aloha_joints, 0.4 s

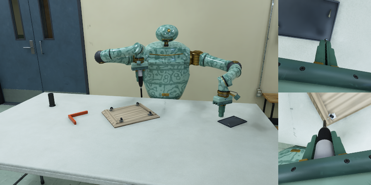R joints 116 51 -79 132 -111 121 25, 384 -183 212, -3 4 -100, 27 -96 -5, 31. L joints 95 49 -87 83 -127 100 34, 597 321 45, 4 -1 -100, 51 -86 3, 2. Torso joints 201. Base. Camera 1825 -62 578, -95 -9 -30, -9 100 -2
[1.664, 0.855, -1.522, 1.440, -2.209, 1.742, 0.588, 0.01, 2.017, 0.897, -1.384, 2.295, -1.946, 2.109, 0.445, 0.28, 0.201, 0.000, 0.000, 0.000]

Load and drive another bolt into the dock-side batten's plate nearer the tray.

[1.668, 0.941, -1.465, 1.751, -2.153, 1.607, 0.338, 0.00, 1.915, 0.799, -1.302, 2.029, -1.816, 1.986, 0.346, 0.01, 0.201, 0.000, 0.000, 0.000]
